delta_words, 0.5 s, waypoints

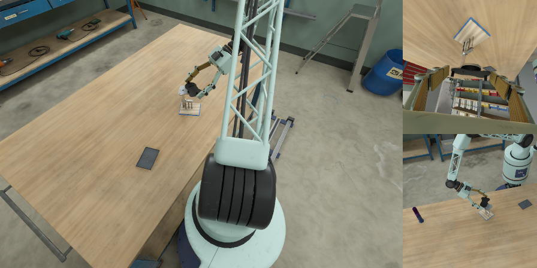R -41 658 775, -73 56 -40, 48 0 -88, 130. Base. Camera 825, 0 81 58, 100 0 0

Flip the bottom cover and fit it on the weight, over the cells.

R left 1 down 5 near 1 tipnear 16 cw 1 tipleft 30 B500500500
